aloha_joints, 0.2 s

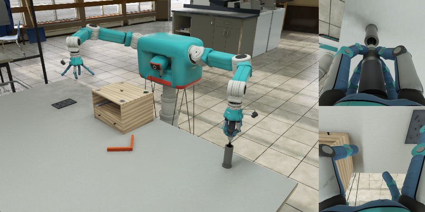R joints 95 62 -85 81 -75 87 -7, 536 -304 1020, 0 0 -100, -71 -71 0, 63, tips 0 -38 118, 95 0 110, 0 38 118, -96 0 108. L joints 43 92 -48 63 -82 85 47, 390 700 945, 0 2 -100, 42 91 2, 23, tips 0 17 122, 18 0 123, 0 -20 122, -19 0 123. Torso joints 430. Base. Camera 1402 1182 1588, -67 -61 -43, -67 74 0
[0.754, 1.612, -0.842, 1.095, -1.426, 1.475, 0.824, 0.19, 0.000, 0.017, 0.122, 0.018, 0.000, 0.123, 0.000, -0.020, 0.122, -0.019, 0.000, 0.123, 1.658, 1.079, -1.484, 1.418, -1.309, 1.517, -0.127, 0.50, 0.000, -0.038, 0.118, 0.095, 0.000, 0.110, 0.000, 0.038, 0.118, -0.096, 0.000, 0.108, 0.430, 0.000, 0.000, 0.000]

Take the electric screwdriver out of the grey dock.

[0.814, 1.641, -0.824, 1.099, -1.434, 1.557, 0.827, 0.07, 0.000, -0.008, 0.104, -0.019, 0.000, 0.093, 0.000, 0.015, 0.096, 0.018, 0.000, 0.094, 1.654, 1.083, -1.484, 1.418, -1.310, 1.515, -0.133, 0.50, 0.000, -0.038, 0.118, 0.097, 0.000, 0.107, 0.000, 0.038, 0.118, -0.096, 0.000, 0.108, 0.430, 0.000, 0.000, 0.000]
